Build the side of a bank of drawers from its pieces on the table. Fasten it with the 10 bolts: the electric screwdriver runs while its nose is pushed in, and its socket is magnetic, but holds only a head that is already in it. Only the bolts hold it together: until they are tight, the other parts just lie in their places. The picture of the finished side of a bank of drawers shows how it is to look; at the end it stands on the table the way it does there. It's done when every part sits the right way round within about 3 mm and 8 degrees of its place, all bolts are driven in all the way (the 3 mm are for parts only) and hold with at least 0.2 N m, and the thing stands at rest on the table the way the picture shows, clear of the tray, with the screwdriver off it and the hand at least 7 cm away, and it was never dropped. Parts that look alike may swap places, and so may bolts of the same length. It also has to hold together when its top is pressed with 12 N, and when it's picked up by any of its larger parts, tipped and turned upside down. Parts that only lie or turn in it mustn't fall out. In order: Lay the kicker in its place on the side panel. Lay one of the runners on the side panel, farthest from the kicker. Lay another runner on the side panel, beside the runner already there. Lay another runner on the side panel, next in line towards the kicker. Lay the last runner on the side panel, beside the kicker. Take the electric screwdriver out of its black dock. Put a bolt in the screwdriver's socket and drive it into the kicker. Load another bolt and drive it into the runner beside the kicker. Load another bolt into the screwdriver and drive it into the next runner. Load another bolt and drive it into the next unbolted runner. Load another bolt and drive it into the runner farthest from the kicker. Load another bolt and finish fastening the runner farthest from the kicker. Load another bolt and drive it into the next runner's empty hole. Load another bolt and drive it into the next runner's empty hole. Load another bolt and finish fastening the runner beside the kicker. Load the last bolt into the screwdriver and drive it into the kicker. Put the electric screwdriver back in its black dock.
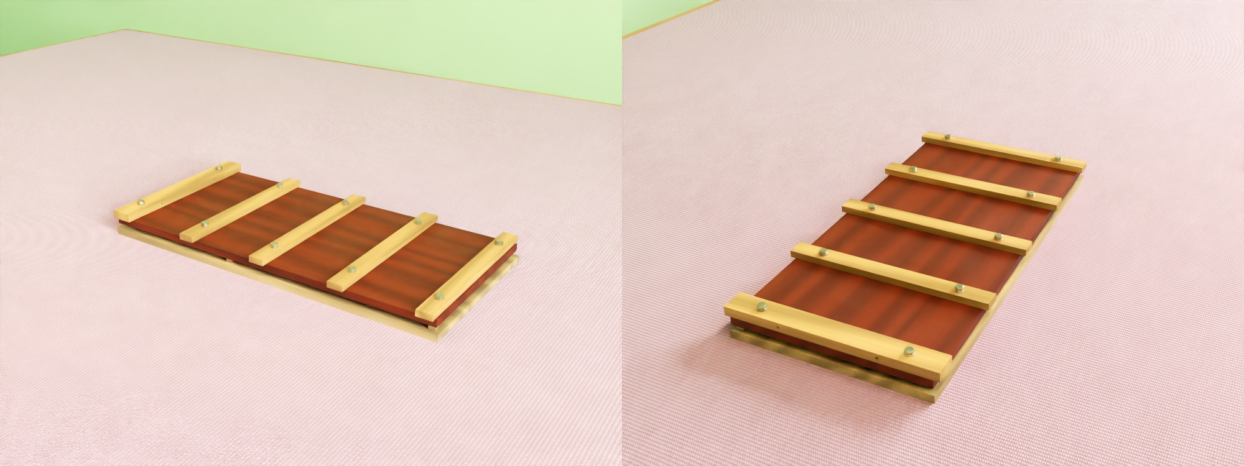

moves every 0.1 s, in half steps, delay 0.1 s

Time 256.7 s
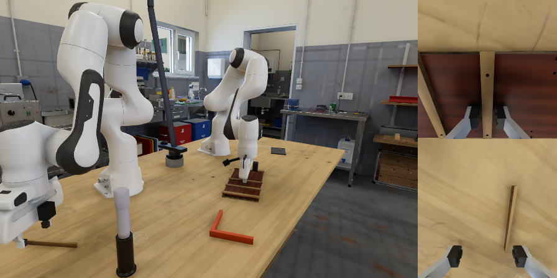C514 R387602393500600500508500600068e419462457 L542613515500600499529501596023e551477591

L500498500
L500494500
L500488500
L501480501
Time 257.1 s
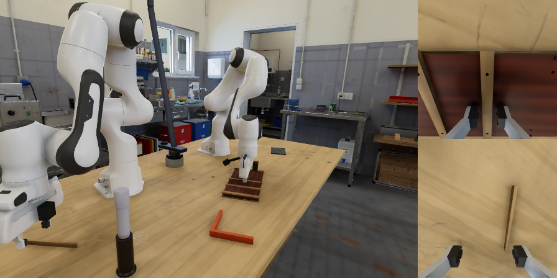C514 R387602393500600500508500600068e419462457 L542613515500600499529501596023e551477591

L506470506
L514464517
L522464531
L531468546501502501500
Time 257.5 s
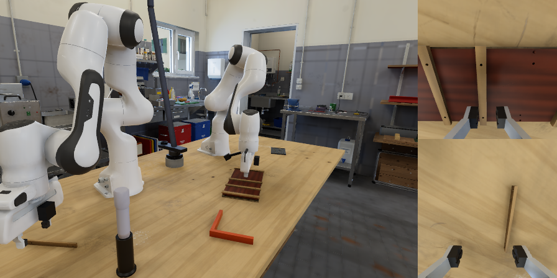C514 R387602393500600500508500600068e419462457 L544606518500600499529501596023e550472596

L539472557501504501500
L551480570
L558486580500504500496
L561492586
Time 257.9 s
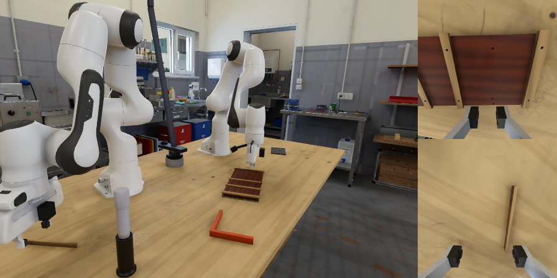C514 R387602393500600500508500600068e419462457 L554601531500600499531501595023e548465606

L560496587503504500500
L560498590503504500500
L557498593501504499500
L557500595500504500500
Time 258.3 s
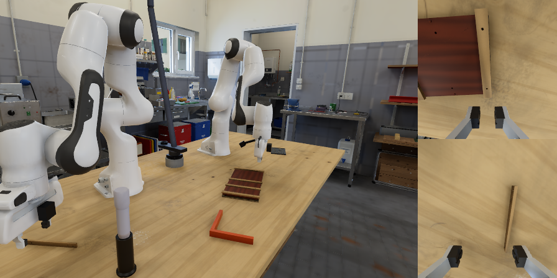C514 R387602393500600500507500600068e419462457 L566600550500600499534501594019e545460616

L555500594501504501497
L553502594503502500507
L551502593501502499500
L551504593501504499500
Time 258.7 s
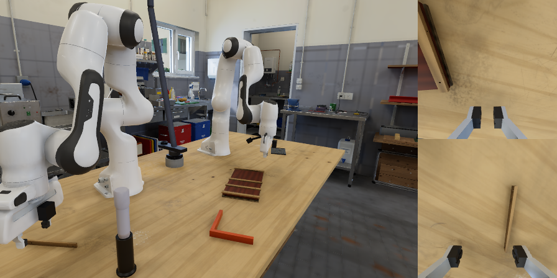C514 R387602393500600500508500600068e419462457 L578600570499600499537501593016e541457623

L553502591501504499500
L554504593501502499500
L554504593501502499496
L553506594501504499500
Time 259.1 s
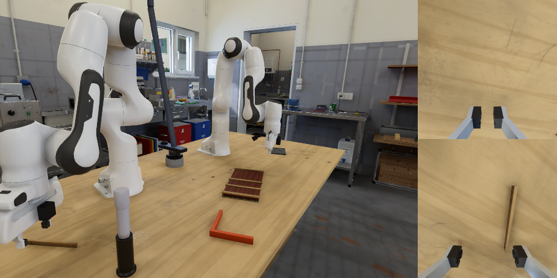C514 R387602393500600500508500600068e419462457 L589601590499600499540501592016e541456628

L551506595501504499500e522504537
L548510595
L548510595501502499500
L546512598500504500500
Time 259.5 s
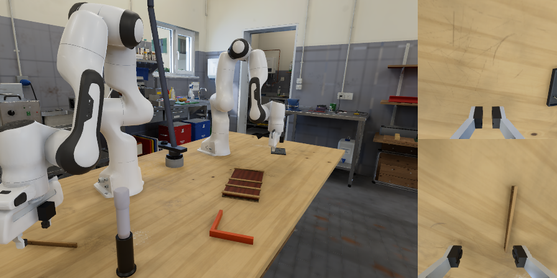C514 R387602393500600500508500600068e419462457 L600603610500600500543501590012e546457635

L543514601500504500496
L541516599
L543516595501502499500
L540516587501504499500
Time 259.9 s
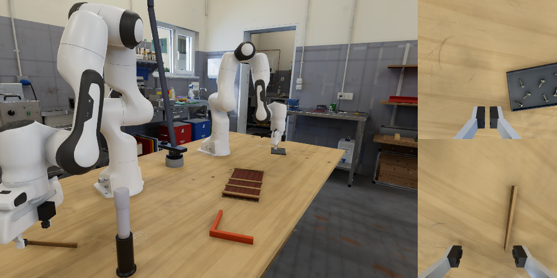C514 R387602393500600500508500600068e419462457 L610606631500600499546501589006e552460644

L534514578
L526510564500502500500
L521508550
L514506534501502499500
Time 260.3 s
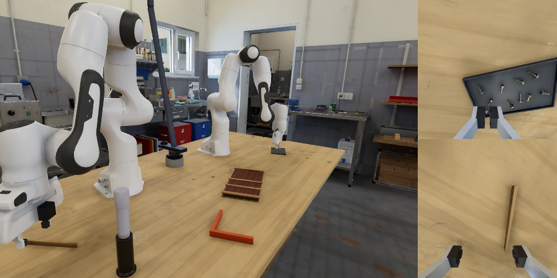C514 R387602393500600500508500600068e419462457 L616609646499600499548501588006e557463652

L508504523
L504502510
hold
L500500500
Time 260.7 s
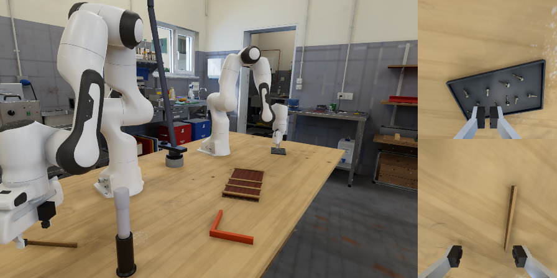C514 R387602393500600500508500600068e419462457 L618610651500600500549500587006e559464654

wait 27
R500500500500500500493
R500504506
R500508511500500500476
R500518523
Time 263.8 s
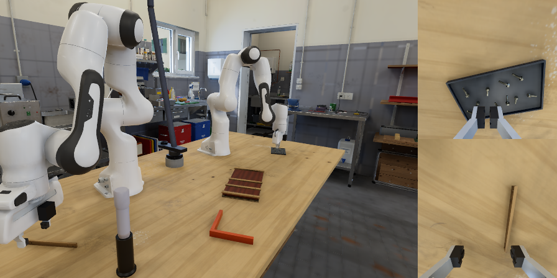C514 R387603394500600500507500600061e419462457 L618610651500600500549500587006e559464654

R501528533500500500484
R502538537
R502540531
R501538521
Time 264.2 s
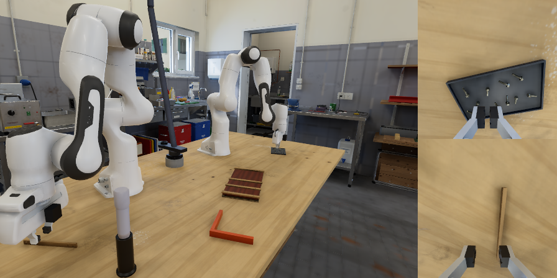C514 R388608400500600500507500600030e418464454 L618610651500600500549500587006e559464654

R501532510
R501524504
R500516503
R500508497
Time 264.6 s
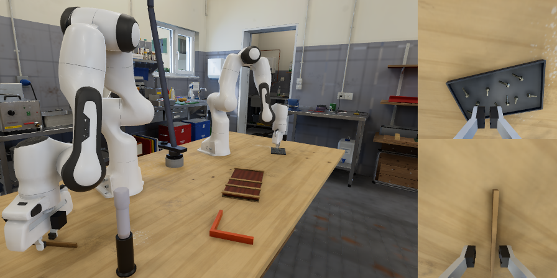C514 R388615403500600500507500600030e418468448 L618610651500600500549500587006e559464654

R500502489
R500498486
R499496487
R500498492
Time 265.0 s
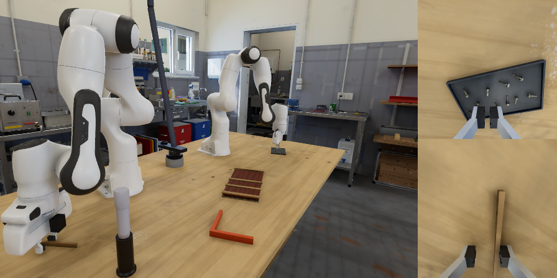C514 R388616401500600500508500600030e418469447 L618610651500600500549500587006e559464654

hold
hold
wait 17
R501500501500500500503
R501502507
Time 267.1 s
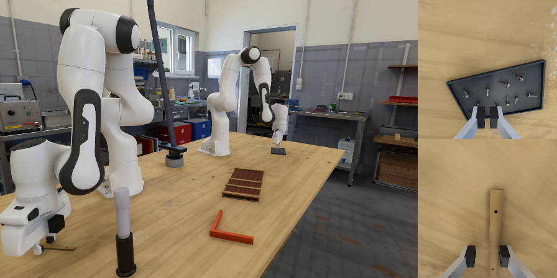C514 R388616400500600500507500600030e418469447 L618610651500600500549500587006e559464654

R501504510
R500508511500500500496
R500508508
R499508504
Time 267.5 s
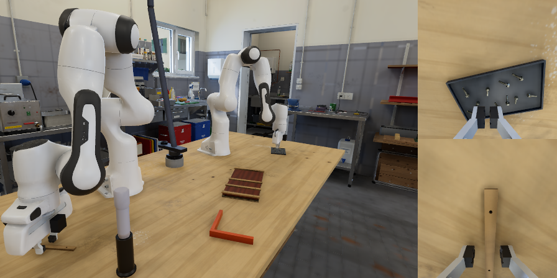C514 R388617402500600500507500600033e417469446 L618610651500600500549500587006e559464654

hold
hold
R500500500
R500500500500500500479
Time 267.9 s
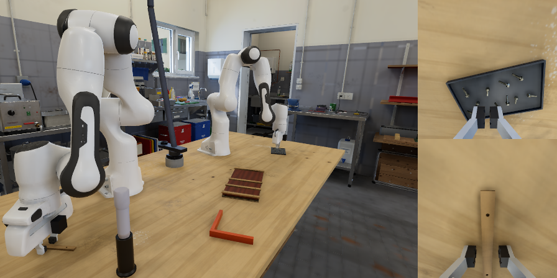C514 R388618402500600500507500600029e417470446 L618610651500600500549500587006e559464654

hold
hold
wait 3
R500500500500500500490
hold
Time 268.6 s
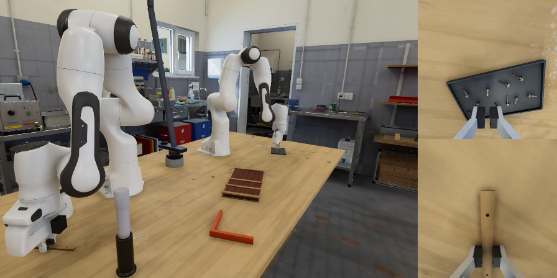C514 R388618402500600500507500600012e417470446 L618610651500600500549500587006e559464654

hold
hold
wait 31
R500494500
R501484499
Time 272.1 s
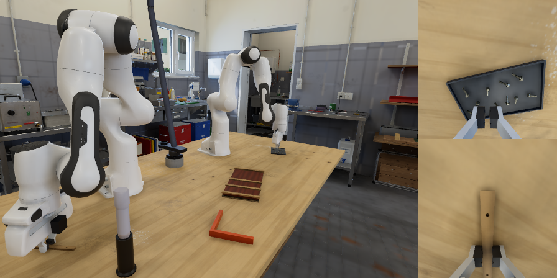C514 R388618402500600500507500600012e417470445 L618610651500600500549500587006e559464654

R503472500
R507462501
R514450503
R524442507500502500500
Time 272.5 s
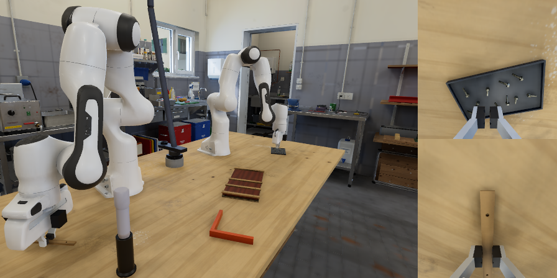C514 R389612402500600500507500600012e418466451 L618610651500600500549500587006e559464654

R532440510
R535442510
R541448510
R545454512501502499500
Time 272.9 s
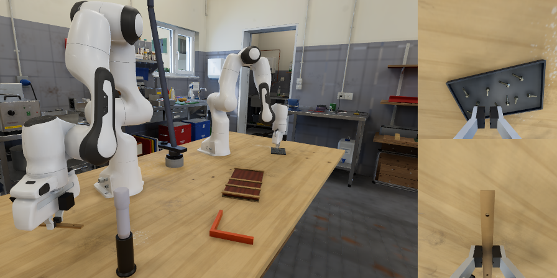C514 R395600404500600500509500600012e415457468 L618610651500600500549500587006e559464654

R547456513
R552452513
R565442512499502499500
R579438512
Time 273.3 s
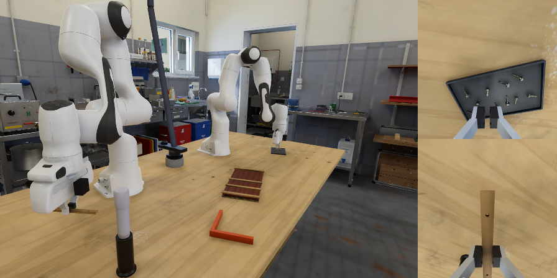C514 R405590407500600500510500600012e401454484 L618610651500600500549500587006e559464654

R585438512500502500500
R588442515
R589446517501502499500
R592452522501502499500
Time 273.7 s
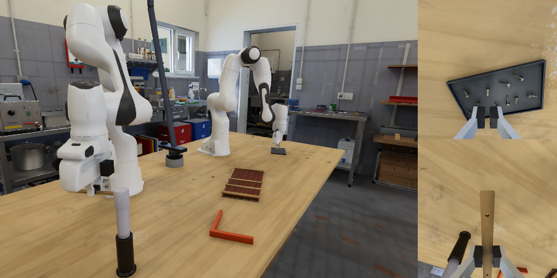C514 R423578410499600499512501599012e393455498 L618610651500600500549500587006e559464654

R596454527
R596456532500502500500
R593460541
R590466546501502499500
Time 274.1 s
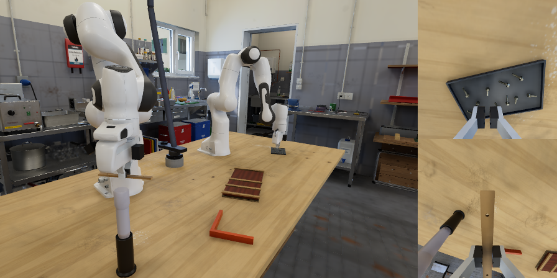C514 R442568415499600499514501599012e391456503 L618610651500600500549500587006e559464654

R589470551
R587474555501502499500
R584476560
R581480566501502499500
